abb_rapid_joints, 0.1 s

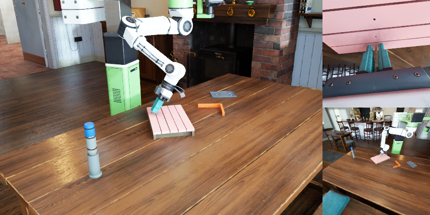R joints 118 97 -121 110 -118 82 -40, 360 -433 59, -40 -33 -85, 64 -77 -1, 13. Torso joints 379. Base. Camera 1016 -1699 625, -41 84 -36, 90 43 -3
MoveAbsJ [118.2,96.8,-120.9,110.4,-117.7,81.6,-40.3], vmax, fine, tool0;
g_MoveTo 13.1;
Set_torso [379.0];
Set_base [0.0,0.0,0.0];

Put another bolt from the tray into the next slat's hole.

MoveAbsJ [119.3,98.5,-119.6,113.4,-116.4,80.6,-41.8], vmax, fine, tool0;
g_MoveTo 18.1;
Set_base [-0.1,0.1,0.0];
